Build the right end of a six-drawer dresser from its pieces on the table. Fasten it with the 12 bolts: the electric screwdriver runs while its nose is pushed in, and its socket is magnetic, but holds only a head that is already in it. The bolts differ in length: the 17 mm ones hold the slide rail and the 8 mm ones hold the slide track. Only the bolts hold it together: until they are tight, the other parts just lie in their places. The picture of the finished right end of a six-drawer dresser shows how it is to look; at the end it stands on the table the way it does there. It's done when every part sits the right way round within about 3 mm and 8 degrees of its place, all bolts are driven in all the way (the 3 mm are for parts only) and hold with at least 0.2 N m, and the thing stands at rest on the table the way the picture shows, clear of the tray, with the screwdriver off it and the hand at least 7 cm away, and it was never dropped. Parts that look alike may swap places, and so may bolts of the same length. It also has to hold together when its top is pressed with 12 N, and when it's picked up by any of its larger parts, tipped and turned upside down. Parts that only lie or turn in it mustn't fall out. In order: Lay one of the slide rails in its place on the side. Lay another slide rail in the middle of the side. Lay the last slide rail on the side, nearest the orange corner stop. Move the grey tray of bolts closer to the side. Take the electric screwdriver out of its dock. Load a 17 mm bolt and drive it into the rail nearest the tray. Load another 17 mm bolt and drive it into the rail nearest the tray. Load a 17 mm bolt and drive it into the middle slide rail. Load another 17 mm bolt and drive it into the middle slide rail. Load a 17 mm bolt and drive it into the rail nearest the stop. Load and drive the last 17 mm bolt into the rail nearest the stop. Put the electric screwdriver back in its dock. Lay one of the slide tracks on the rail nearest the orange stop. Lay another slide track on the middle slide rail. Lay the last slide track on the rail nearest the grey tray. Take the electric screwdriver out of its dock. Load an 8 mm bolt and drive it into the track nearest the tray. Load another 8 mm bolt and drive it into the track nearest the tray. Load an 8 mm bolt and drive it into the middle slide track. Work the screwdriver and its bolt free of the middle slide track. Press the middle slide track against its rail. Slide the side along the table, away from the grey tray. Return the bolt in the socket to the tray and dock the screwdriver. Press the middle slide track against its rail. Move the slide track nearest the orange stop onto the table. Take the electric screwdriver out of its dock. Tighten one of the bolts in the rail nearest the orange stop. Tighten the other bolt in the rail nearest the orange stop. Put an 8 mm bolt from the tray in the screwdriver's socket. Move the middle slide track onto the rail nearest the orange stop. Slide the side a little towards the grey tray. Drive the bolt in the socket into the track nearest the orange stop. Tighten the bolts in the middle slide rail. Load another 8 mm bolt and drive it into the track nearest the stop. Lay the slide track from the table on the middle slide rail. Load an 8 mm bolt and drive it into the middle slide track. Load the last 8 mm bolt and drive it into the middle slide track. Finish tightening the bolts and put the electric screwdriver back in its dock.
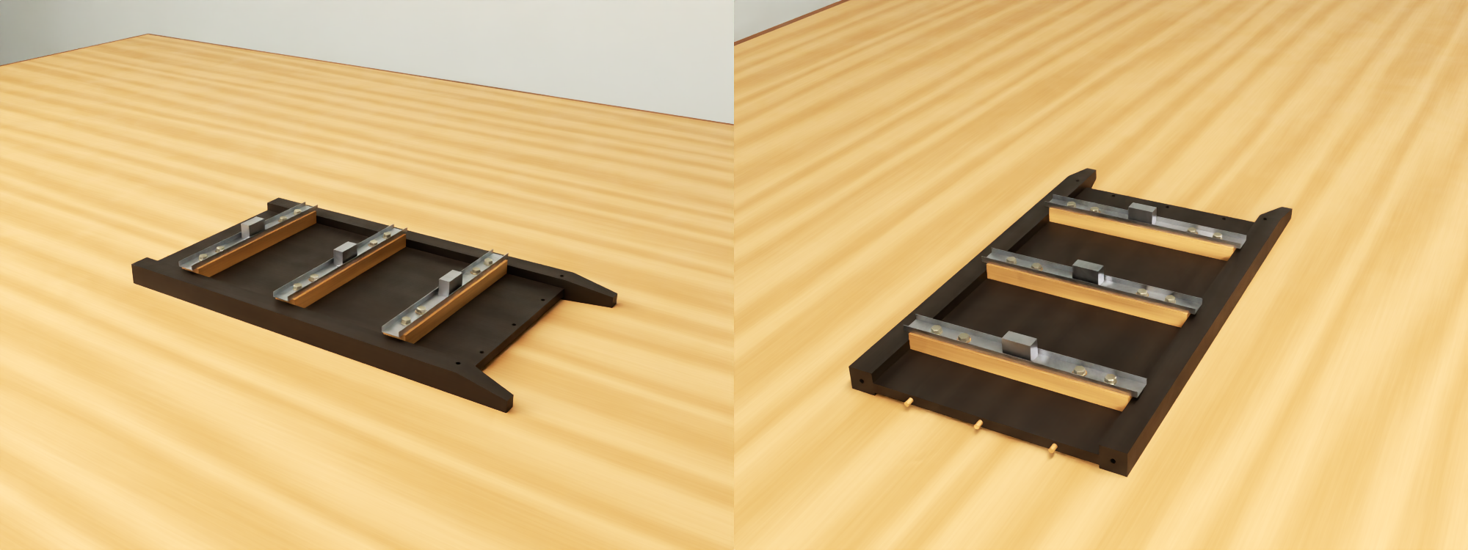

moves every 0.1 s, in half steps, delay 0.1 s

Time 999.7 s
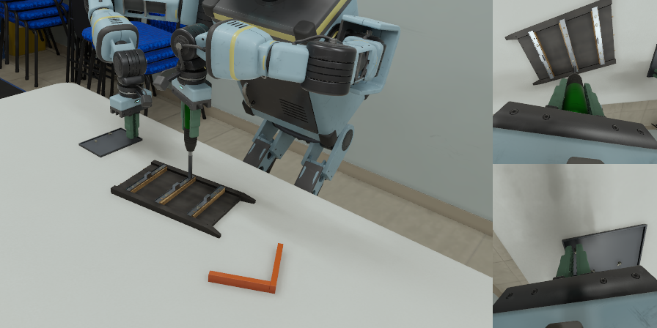C530 R428672578500600501439500421008e395591642 L473638523500600500448500585031e542580487

R519454485
R517464486e502476480
R513478490
hold
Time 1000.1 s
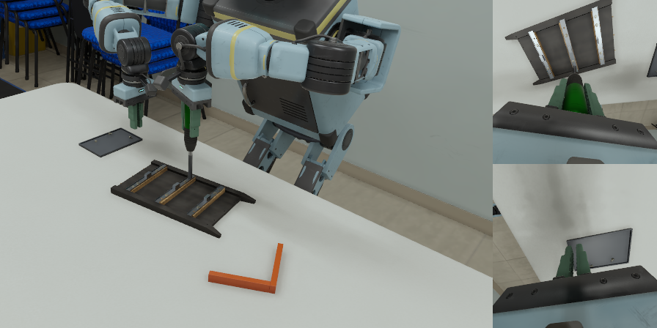C530 R432662575500600500439500421008e396587640 L474638523500600500448500585031e542580487

hold
hold
R500498500
hold
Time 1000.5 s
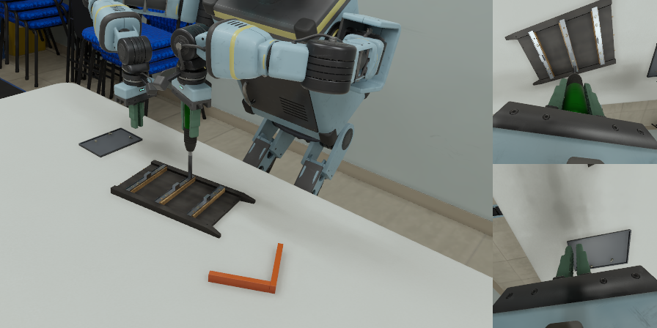C530 R432662575500600501439500421008e396586639 L473638523500600500448500585031e542579487

hold
hold
hold
hold
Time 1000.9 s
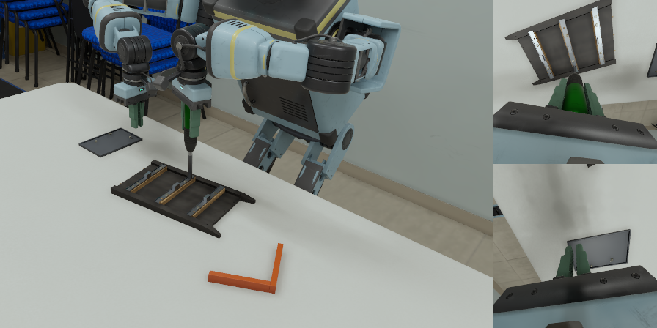C530 R432662575500600501439500421008e396586639 L473638523500600500448500585031e542579487

hold
hold
hold
hold
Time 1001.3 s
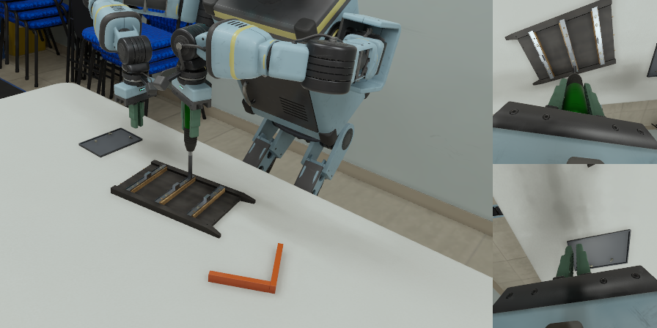C530 R432662575500600500439500421008e396586639 L473638523500600500448500585031e542579487

hold
hold
hold
hold
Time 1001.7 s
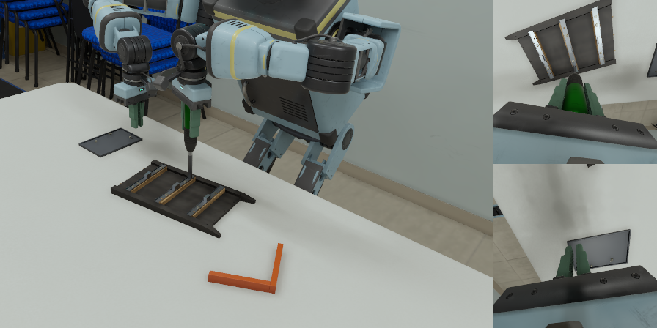C530 R432662575500600500439500421008e396586639 L473638523500600500448500585031e542579487

hold
hold
hold
hold
